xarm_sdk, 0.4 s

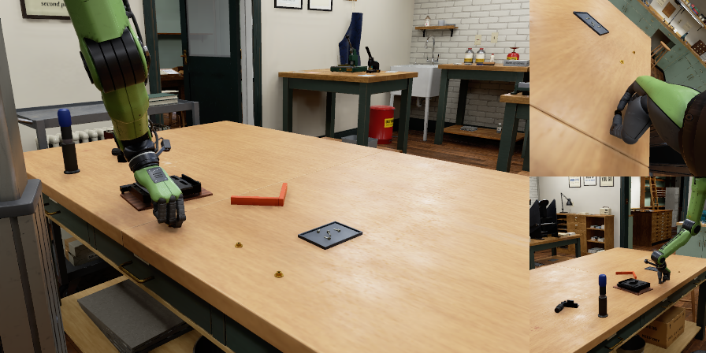R 174 -342 -1, 0 0 -100, -92 -39 0, 3, tips 17 34 106, 18 60 107, 7 44 68, -10 41 60. Base. Camera -752 -219 389, 90 -34 -29, -35 -93 -1
arm.set_servo_cartesian([173.6, -341.8, -1.4, -179.9, 0.1, -67.1])
arm.set_gripper_position(29)
arm.move_thumb(17.5, 33.7, 105.8)
arm.move_index(18.1, 60.1, 107.4)
arm.move_middle(6.7, 43.8, 68.2)
arm.move_ring(-9.9, 40.9, 60.2)
base.move(0.0, 0.0, 0.0)

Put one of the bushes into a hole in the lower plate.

arm.set_servo_cartesian([172.1, -342.2, 3.6, -179.9, 0.2, -66.6])
arm.set_gripper_position(7)
arm.move_thumb(17.5, 35.1, 105.5)
arm.move_index(18.1, 58.4, 107.0)
arm.move_middle(6.6, 43.9, 68.9)
arm.move_ring(-9.8, 40.9, 61.0)
